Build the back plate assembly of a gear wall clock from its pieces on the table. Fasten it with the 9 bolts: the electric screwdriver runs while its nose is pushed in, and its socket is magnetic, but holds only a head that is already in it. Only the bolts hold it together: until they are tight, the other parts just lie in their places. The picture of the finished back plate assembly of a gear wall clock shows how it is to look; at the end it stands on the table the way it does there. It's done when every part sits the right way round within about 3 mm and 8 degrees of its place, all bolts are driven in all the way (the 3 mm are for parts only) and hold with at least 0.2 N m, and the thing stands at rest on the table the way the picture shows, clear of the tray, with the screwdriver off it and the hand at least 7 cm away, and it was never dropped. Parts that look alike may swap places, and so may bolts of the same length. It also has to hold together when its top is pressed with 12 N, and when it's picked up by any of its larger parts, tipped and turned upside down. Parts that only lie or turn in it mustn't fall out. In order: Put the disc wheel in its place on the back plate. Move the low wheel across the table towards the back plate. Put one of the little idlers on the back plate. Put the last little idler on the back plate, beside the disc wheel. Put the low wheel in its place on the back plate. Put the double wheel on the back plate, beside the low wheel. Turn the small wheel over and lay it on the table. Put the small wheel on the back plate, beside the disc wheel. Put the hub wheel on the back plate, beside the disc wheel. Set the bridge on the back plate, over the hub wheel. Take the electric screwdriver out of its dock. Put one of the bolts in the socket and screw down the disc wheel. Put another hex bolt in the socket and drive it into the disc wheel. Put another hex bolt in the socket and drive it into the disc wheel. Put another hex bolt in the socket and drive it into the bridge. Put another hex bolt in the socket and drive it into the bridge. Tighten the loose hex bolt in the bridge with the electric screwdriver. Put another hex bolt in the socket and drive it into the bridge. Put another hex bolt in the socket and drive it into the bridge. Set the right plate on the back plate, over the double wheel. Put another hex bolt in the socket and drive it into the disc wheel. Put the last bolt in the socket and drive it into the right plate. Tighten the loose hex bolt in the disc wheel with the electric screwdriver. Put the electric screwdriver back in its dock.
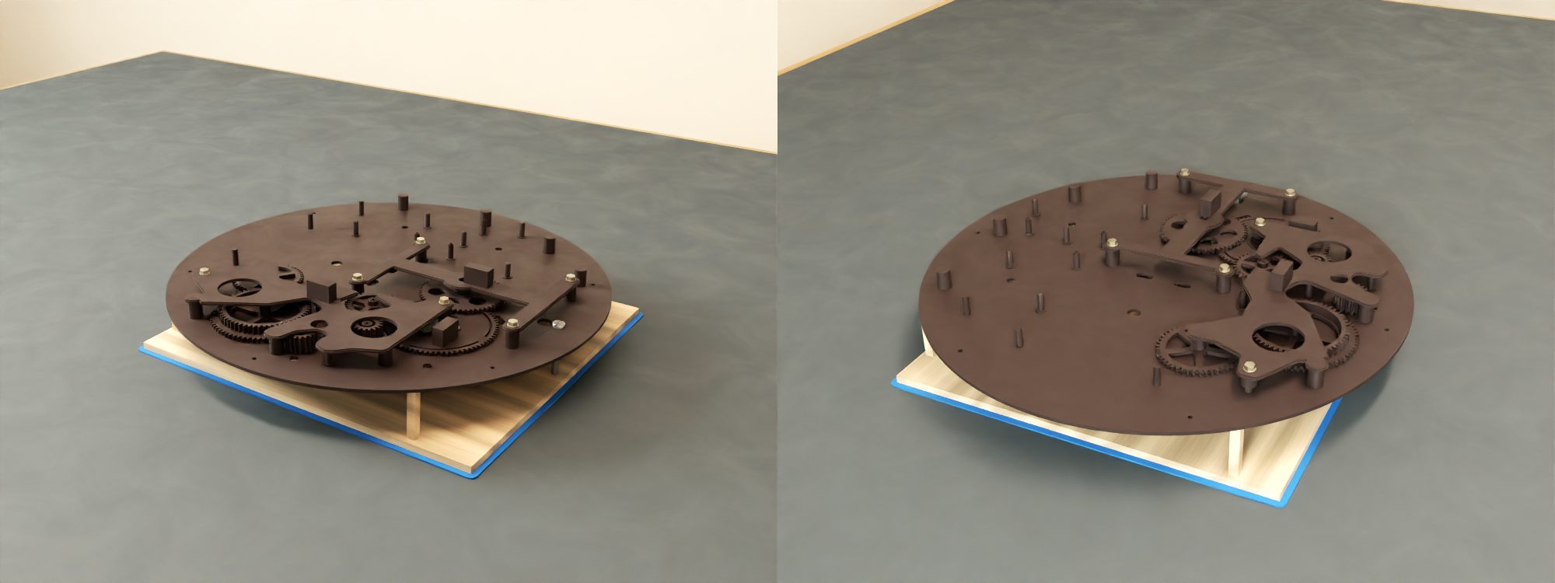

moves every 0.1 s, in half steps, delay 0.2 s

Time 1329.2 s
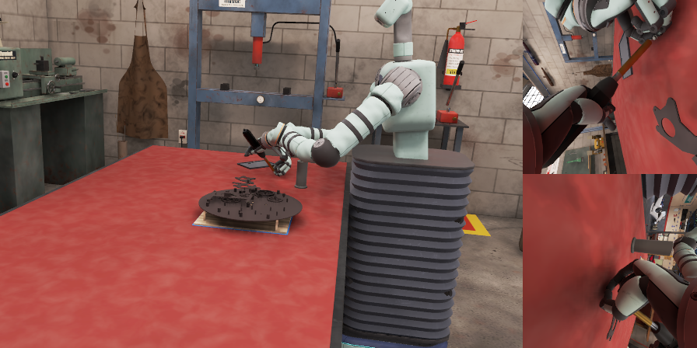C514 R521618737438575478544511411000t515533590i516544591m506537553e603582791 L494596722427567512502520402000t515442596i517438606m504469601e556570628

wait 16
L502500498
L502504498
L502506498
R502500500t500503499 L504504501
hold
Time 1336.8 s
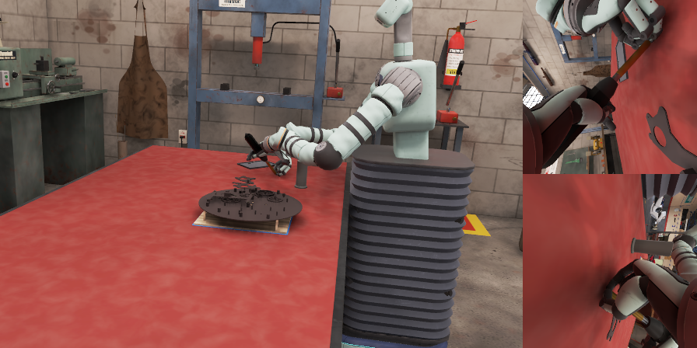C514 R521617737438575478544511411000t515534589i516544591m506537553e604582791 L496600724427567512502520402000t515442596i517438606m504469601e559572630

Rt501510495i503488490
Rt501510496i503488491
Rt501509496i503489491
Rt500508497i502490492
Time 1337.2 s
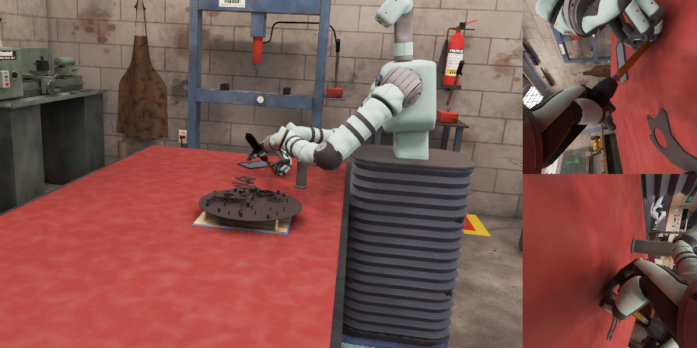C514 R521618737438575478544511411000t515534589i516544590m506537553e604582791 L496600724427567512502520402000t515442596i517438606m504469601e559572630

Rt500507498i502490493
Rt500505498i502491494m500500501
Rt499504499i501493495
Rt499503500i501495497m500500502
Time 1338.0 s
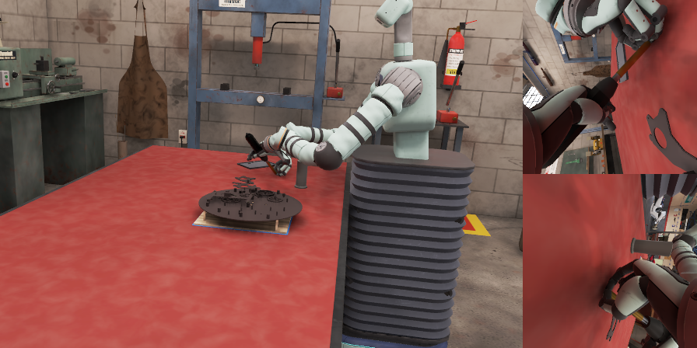C514 R521617737438575478544511411000t515533590i517544590m506537556e604582791 L496600724427567512502520402000t515442596i517438606m504469601e559572630

Rt501498500i501501500
Rt500498500i500502500 L502498500
Rt499497500 L502496498
Ri500503501
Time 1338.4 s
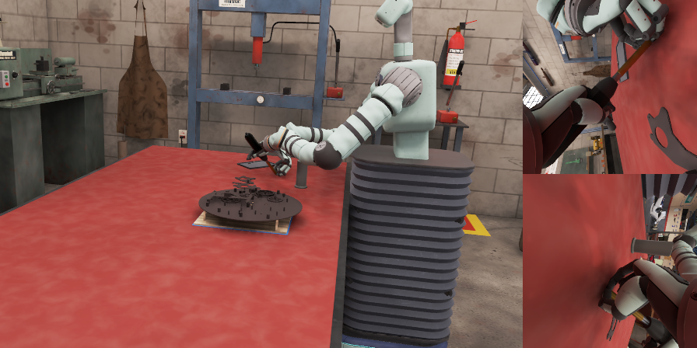C514 R521617737438575478544511411000t516532590i517544589m506537554e604582791 L496600724427567512502520402000t515442596i518438606m504468601e558572630

L497490496
L493482493
Rt500501500i500503502 L488478490
L484476488
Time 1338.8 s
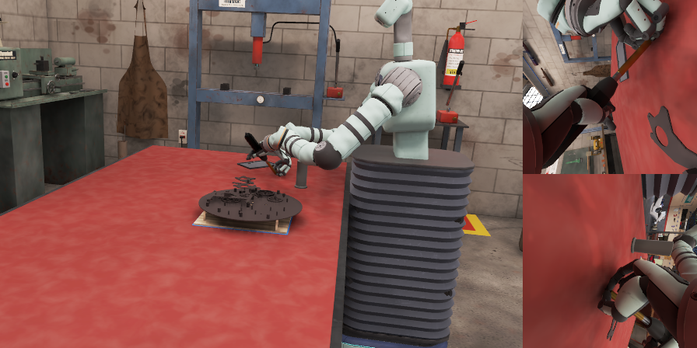C514 R521618737438575478544511411000t516530590i517545589m506537554e603582791 L495599723427567512502520402000t515442596i518438606m504468601e558571629

L484476488t503480485
Ri501504502 L486478486m501505497
L488482486
L488486488t504479484
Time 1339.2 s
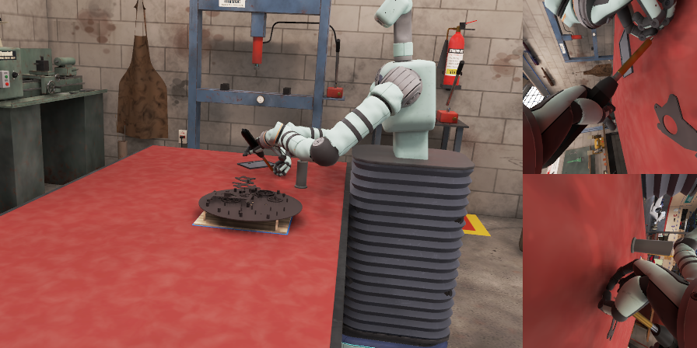C514 R521618737438575478544511411000t516531590i517545589m506537554e603582791 L491595721427567512502519402000t515443596i518438606m504468602e555567627

Ri500504502 L493490493t504479483
Ri500504503
hold
hold
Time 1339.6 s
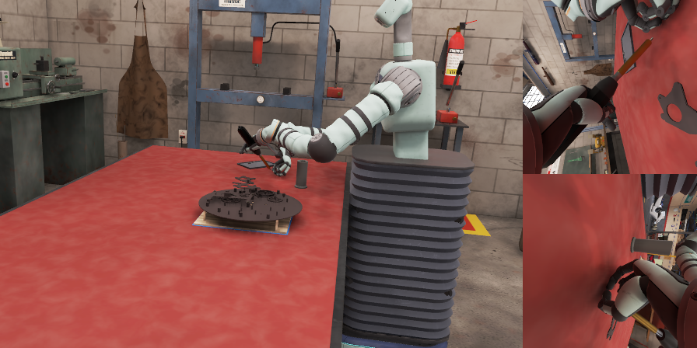C514 R521617737438575478544511411000t516531590i517546589m506537554e603582791 L489593719427567512502519402000t515442596i518438606m504468601e553566626

hold
Ri500504503
hold
Ri500505503
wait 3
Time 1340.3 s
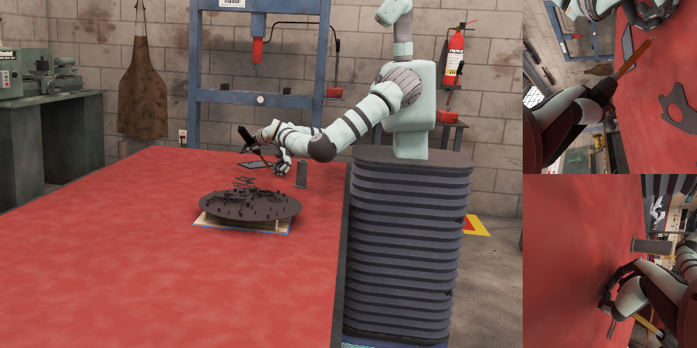C514 R521617737438575478544511411000t516531590i517546590m506537554e603582791 L489593719426567512502519402000t515442596i518438606m504468601e553566626

Lt503480484
hold
hold
hold
Ri500506503
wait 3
Lm501505496
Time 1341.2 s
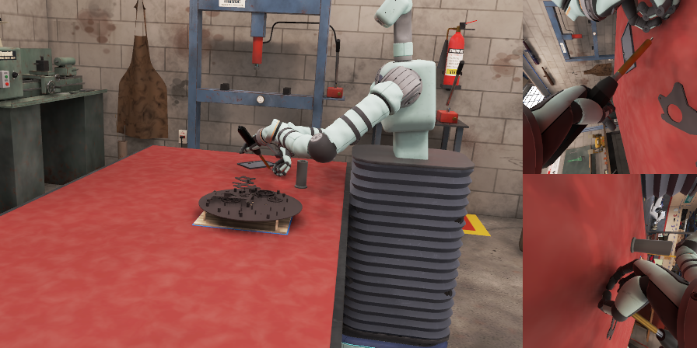C514 R521617737438575478544511411000t516531590i517547590m506537554e603582791 L489593719426567512502519402000t515442596i518438606m504469601e553566626

hold
Lm501505497
Lm500504498
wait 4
L499488494
L491476485
R504492497502500498500 L487468470498496500500
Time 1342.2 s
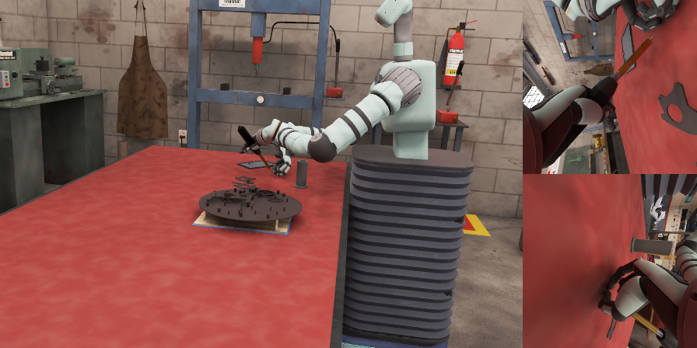C514 R521617737438575478544511411000t516531590i517547590m506537554e603582791 L489593719427567512502519402000t515442596i518438606m504469601e553565626

R506472497501502496500e494496503 L486466452494492503500
R502448498501508492500 L487462435491490506500
R498432500499516484500t500499501i499499499m500500504 L489458421487486508500m500504498
R501422508500520478500t499498501i499498499m500500505 L486454415487482508500
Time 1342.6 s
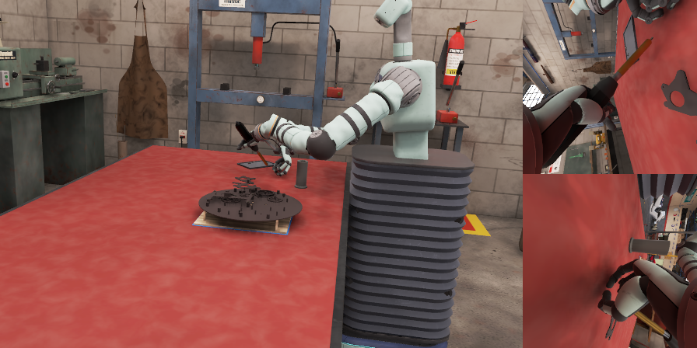C514 R521614737439577479543510410001t516531590i517552593m506537554e602581793 L485586711425566507505517402000t515442596i518438606m504469601e552561619

R507412519500522474500i499498499m499500505 L484452414485482509500
R515422540499524472500i499499499m499500504 L483456412485482509500
R523442563499524472500i499500500m500500503 L485460409485480507500
R531456578499524472500i499500500e513458555 L485466409485480509500
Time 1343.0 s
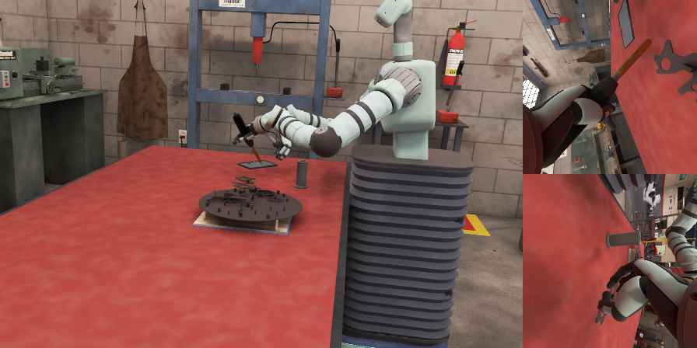C514 R522596740451586488530504405001t515529591i516550592m505537559e596571802 L482577692421560491516507402000t515442596i518438606m504468601e554556607

R537464585499524470500 L485476409485482509500
R535470587499524470500m500500501 L489482409485482509500
R530474584501524471500 L491484408485480509500
R529476576502522473500 L489486409485480509500
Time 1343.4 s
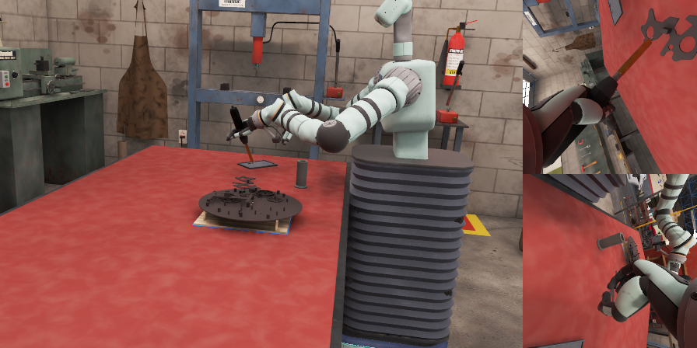C514 R529588758469595496511499401002t515529591i515550592m506537562e601561815 L478571671419553474529498404000t515442596i518438606m504468601e559550597

R528480570500520476500 L487486409485480509500
R525482563500518478500 L487488409485482509500
R521482555499516480500e515472520 L487488409485482509500
R516484548499512484500 L487488411485480509500
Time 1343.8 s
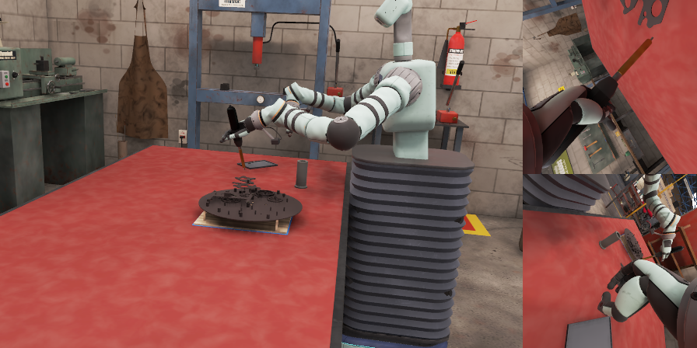C514 R536584774488599500494499400002t515529591i515550592m506537562e607551824 L475568650421544458543491410000t515442596i518438606m504468601e564547589

R513486540502510488500 L490490416485480509500
R509488527501508492500 L490490416485482509500
L488488413485482509500
L488484415485482509500e510486486
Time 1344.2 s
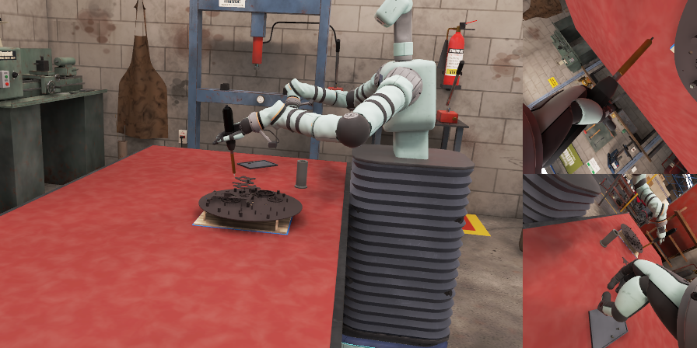C514 R539581784499600500485500401002t515529591i515550592m506537562e610547827 L472567631425533443556484418000t515442596i518438606m504468601e569544584

L489484419487482508500
L488486427487482508500
L489490435487484508500
L488496441491488506500
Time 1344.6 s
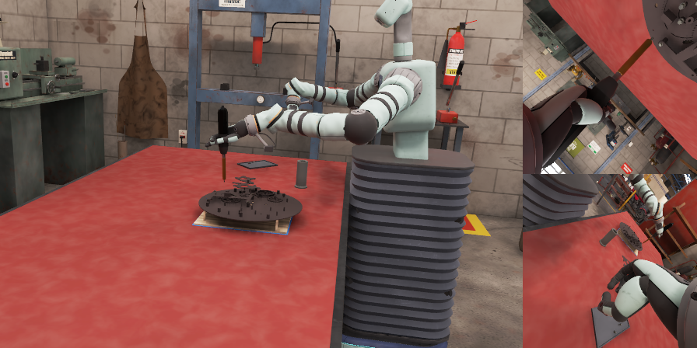C514 R539580785500600500484500401002t515529591i515550592m506537562e610547827 L469564611432522430567480429000t515442596i518438606m504468601e572541581

L489500445496492503500
L490508455
L492516467
L497518480500500500500
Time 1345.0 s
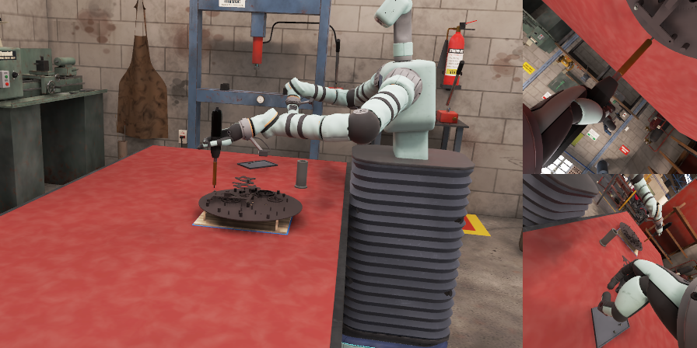C514 R539580785500600500484500401002t515529591i515550592m506537562e610547827 L466564598437515424573478435000t515442596i518438606m504468601e573541580

L501516492
L502510498
L502502502
Lm501505497
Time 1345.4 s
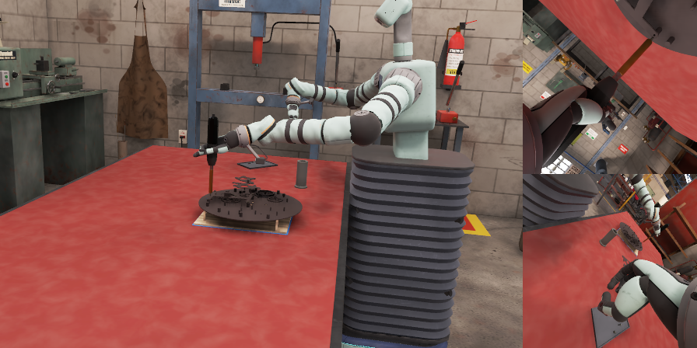C514 R539580785500600500484500401002t515529591i515550592m506537562e610547827 L465569594437515424573478435000t515442596i518438606m504468601e573543581

hold
hold
hold
hold
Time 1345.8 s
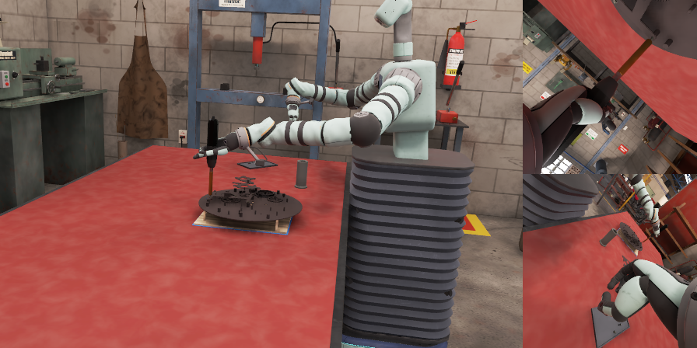C514 R539580785500600500484500401002t515529591i515550592m506537562e610547827 L465569594437515424573478435000t515442596i518438606m504469601e573543581

hold
hold
hold
hold
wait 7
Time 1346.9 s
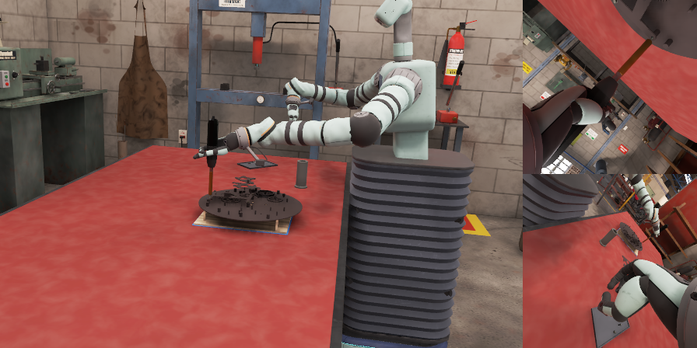C514 R539580785500600500484500401002t515529591i515550592m506537562e610547827 L465569594437515424573478435000t515442596i518438606m504469601e573543581

hold
hold
hold
hold
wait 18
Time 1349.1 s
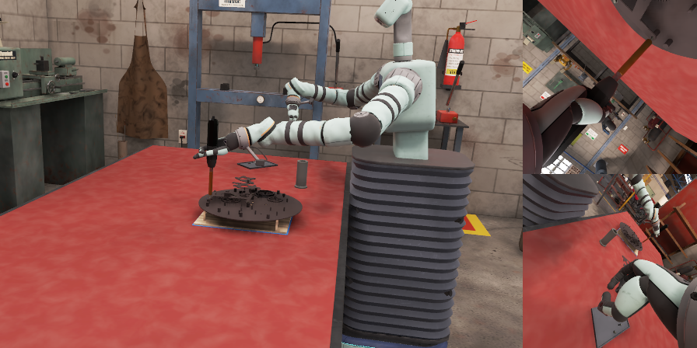C514 R539580785500600500484500401002t515529591i515550592m506537562e610547827 L465569594437515424573478435000t515442596i518438606m504469601e573543581

hold
hold
hold
hold
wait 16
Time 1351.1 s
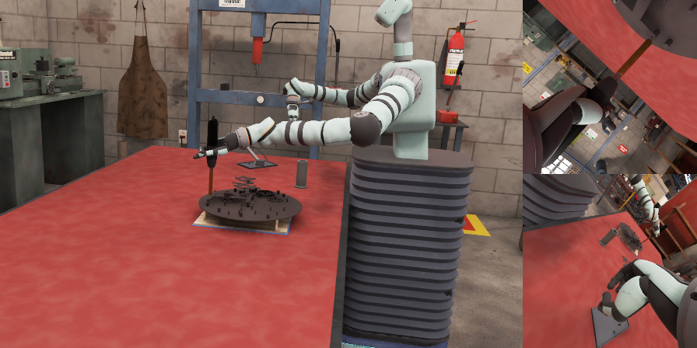C514 R539580785500600500484500401002t515529591i515550592m506537562e610547827 L465569594437515424573478435000t515442596i518438606m504469601e573543581

hold
L500496502
L496498503
L496500503
hold
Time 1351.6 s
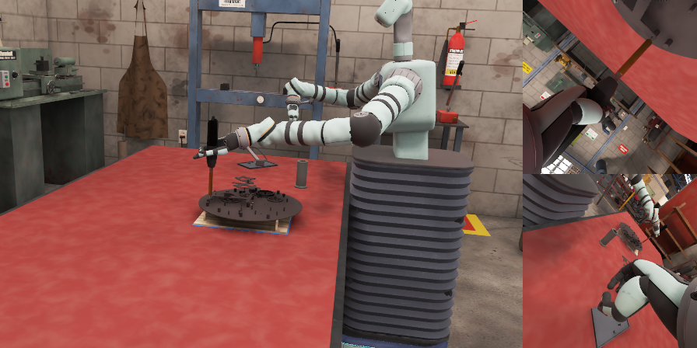C514 R539580785500600500484500401002t515529591i515550592m506537562e610547827 L464569595437515424573478435000t515442596i518438606m504469601e573543581

L502498502
L502498502
L502498502
L502498500
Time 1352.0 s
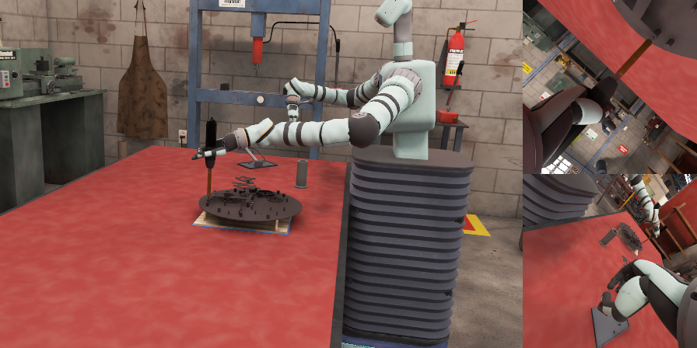C514 R539580785500600500484500401002t515529591i515550592m506537562e610547827 L464570595437515424573478435000t515442596i518438606m504469601e572544582

L502498500
L502500502e496496503
hold
L502498500
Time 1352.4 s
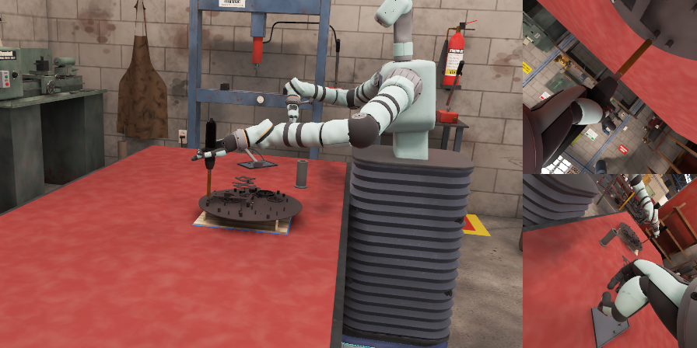C514 R539580785500600500484500401002t515529591i515550592m506537562e610547827 L463571595437515424573478435000t515442596i518438606m504469601e572544582

hold
hold
L502496502
hold
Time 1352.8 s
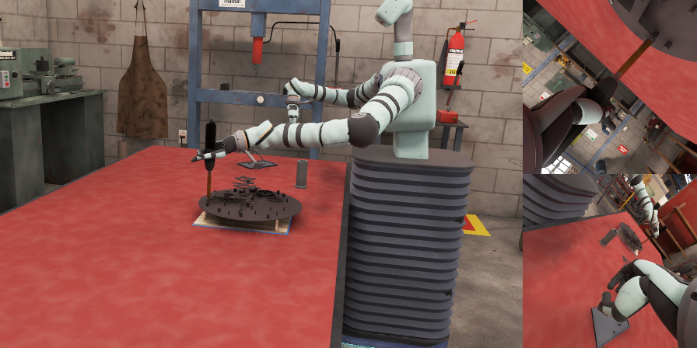C514 R539580785500600500484500401002t515529591i515550592m506537562e610546827 L463571595437515424573478435000t515442596i518438606m504469601e572544582

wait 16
Lm501505496
hold
Lm501505497
Lm500504498
Lm500503499
hold
hold
Lm501505497
hold
hold
hold
hold
L504498499
L504502499
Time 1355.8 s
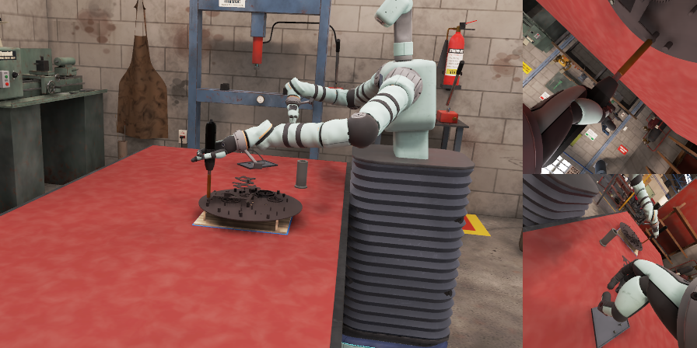C514 R539580785500600500484500401002t515529591i515550592m506537562e610546827 L463571595437515424573478435000t515442596i518438606m504469601e572544582

L502504502
L502506500
L502506500
hold
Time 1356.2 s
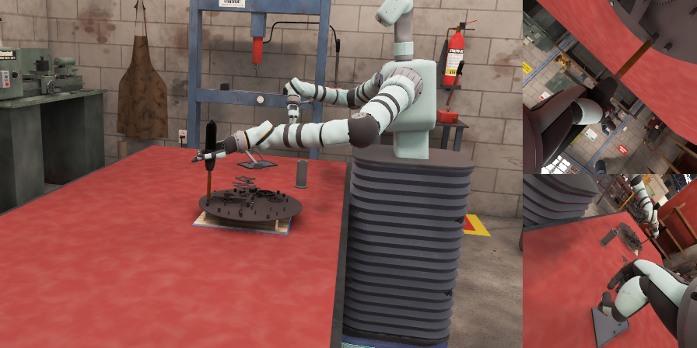C514 R539580785500600500484500401002t515529591i515550592m506537562e610547827 L464572595437515424573479435000t514442596i517438606m504469601e572544582

hold
hold
hold
Le501518506
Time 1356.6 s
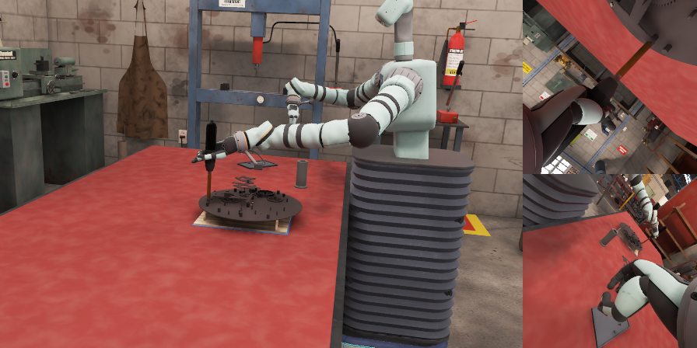C514 R539580785500600500484500401002t515529591i515550592m506537562e610547827 L463572595437515424573479435000t514442596i517438606m504469601e572544583

L502504498
hold
hold
hold
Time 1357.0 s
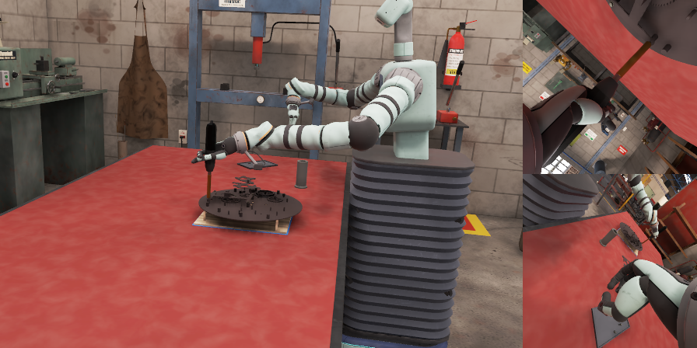C514 R539580785500600500484500401002t515529591i515550592m506537562e609547827 L463572595437516424573479435000t514442596i517438606m504469601e573546583

L502504500
hold
hold
L502504500
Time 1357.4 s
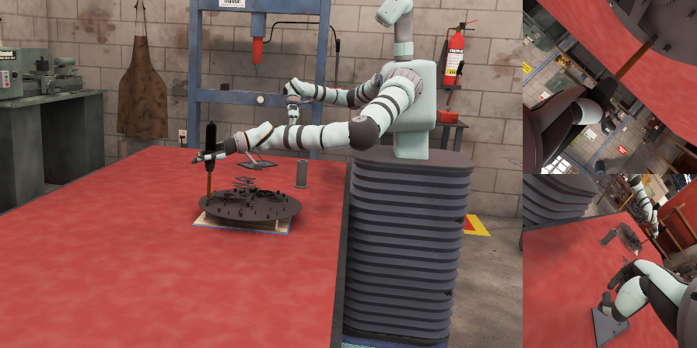C514 R539580785500600500484500401002t515529591i515550592m506537562e609547827 L463573595437516424573479435000t514442596i517438606m504469601e573546583

hold
hold
hold
hold
